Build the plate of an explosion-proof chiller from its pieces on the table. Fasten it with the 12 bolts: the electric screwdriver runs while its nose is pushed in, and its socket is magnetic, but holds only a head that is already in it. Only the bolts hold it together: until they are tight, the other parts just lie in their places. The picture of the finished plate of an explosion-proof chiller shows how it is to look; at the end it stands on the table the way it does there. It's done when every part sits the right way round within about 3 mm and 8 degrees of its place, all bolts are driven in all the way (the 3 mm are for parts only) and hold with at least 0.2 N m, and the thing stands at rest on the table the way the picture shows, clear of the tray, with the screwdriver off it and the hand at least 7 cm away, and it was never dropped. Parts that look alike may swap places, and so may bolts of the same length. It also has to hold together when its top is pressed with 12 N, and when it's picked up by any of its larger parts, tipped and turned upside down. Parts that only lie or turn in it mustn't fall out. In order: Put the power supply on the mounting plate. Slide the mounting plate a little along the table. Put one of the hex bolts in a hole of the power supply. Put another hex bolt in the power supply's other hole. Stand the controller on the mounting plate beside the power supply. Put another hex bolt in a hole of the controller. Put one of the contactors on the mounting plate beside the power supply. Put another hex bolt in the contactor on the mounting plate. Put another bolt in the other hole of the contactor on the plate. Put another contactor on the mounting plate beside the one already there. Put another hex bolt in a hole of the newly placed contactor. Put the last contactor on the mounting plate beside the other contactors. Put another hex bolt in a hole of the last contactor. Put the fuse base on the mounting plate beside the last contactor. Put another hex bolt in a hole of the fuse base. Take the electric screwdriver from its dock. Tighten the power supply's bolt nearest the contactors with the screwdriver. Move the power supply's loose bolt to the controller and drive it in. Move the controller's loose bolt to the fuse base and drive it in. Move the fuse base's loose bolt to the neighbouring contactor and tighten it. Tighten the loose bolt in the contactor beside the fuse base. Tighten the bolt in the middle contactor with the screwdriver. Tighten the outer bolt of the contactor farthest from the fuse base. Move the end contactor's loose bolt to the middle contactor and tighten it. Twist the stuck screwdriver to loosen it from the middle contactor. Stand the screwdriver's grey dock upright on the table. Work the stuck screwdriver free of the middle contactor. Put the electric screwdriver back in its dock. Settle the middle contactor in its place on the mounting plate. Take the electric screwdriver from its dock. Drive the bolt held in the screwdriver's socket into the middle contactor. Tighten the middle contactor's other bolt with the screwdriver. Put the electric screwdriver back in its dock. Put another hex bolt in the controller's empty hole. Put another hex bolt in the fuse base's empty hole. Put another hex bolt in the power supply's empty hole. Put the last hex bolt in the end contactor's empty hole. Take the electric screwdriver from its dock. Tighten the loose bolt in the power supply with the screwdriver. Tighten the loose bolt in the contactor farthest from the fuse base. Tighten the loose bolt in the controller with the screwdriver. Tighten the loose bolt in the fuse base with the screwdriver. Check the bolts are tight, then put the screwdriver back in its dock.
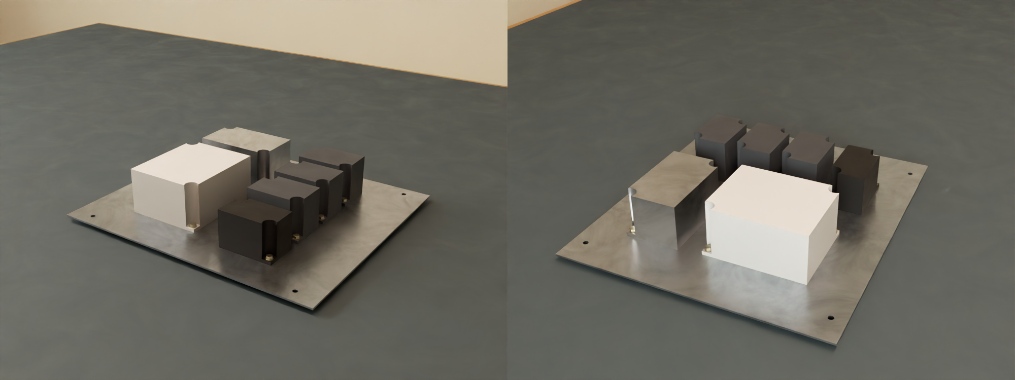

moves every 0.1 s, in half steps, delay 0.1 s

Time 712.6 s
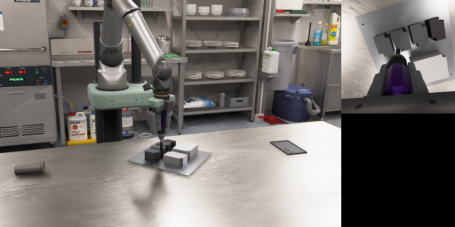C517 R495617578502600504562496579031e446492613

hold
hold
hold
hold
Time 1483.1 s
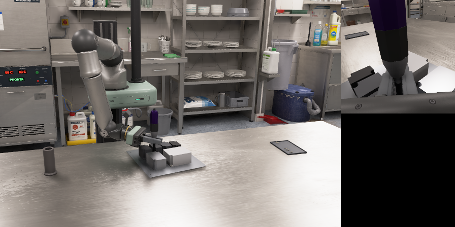C517 R491633577596516475476496403010e419535586

hold
hold
hold
hold
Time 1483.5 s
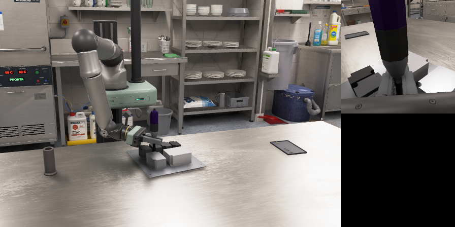C517 R491633577596515476476496403010e419535587

hold
hold
hold
hold
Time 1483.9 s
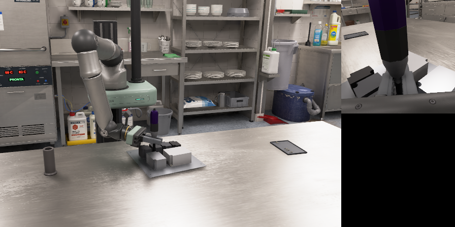C517 R491633577596515475475496403011e419535586

hold
hold
hold
hold
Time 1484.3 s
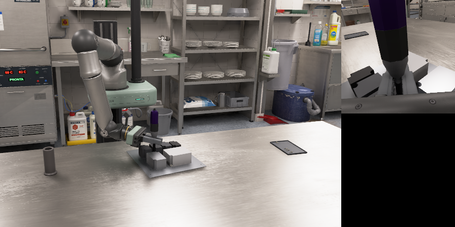C517 R491633577596516475476496403011e419535586

hold
hold
hold
hold
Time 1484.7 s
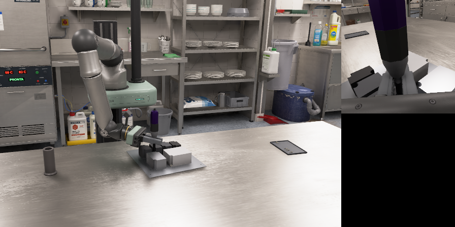C517 R491633577596516475476496403011e419535587

hold
hold
hold
hold
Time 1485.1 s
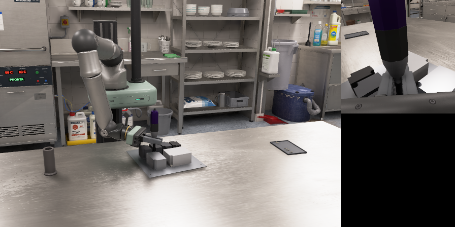C517 R492633577596516476476496403011e419535587

hold
hold
hold
hold
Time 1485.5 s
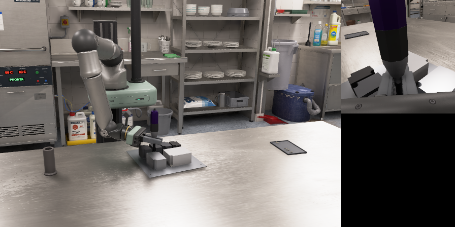C517 R491633577596516476476496403011e419535587

hold
hold
hold
hold
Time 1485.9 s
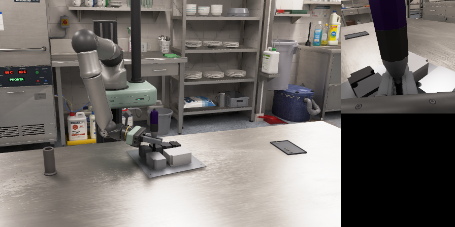C517 R491633577596515475476496403010e419535586

hold
hold
hold
hold
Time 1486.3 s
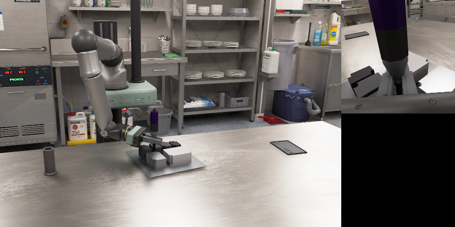C517 R491633577596515475476496403011e419535586

hold
hold
hold
hold
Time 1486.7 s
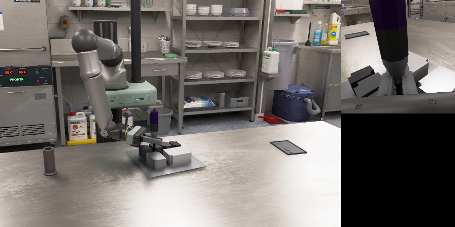C517 R491633577596516476476496403011e419535587

hold
hold
hold
hold
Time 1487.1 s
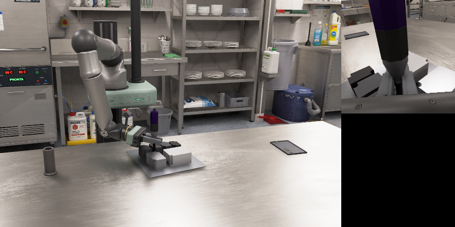C517 R491633577596516475475496403011e419535586

hold
hold
hold
hold
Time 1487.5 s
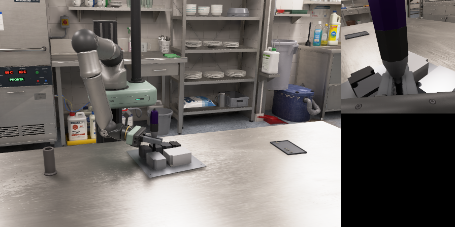C517 R491633577596516476476496403011e419535587

hold
hold
hold
hold
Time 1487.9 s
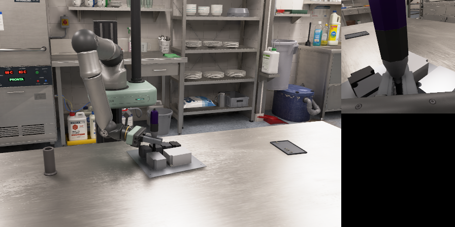C517 R491633577596516476476496403011e419535586

hold
hold
hold
hold
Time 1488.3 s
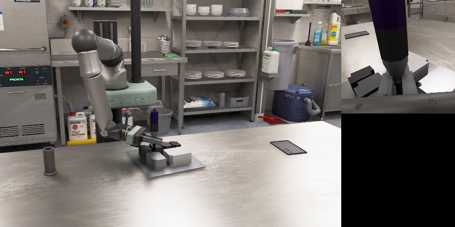C517 R491633577596515476476496403010e419535586

hold
hold
hold
hold
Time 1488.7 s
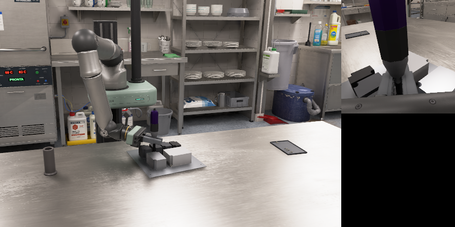C517 R492633577596516476476496403011e419535587

hold
hold
hold
hold
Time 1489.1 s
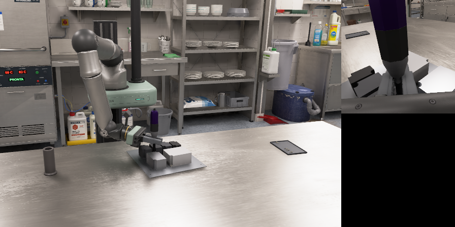C517 R492633577596516476476496403011e419535587

hold
hold
hold
hold
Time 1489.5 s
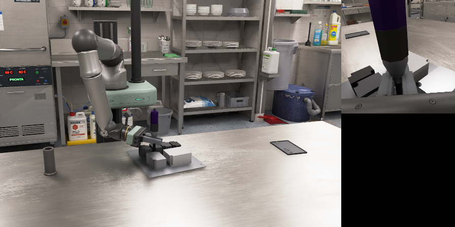C517 R491633577596516476476496403010e419535587

hold
hold
hold
hold
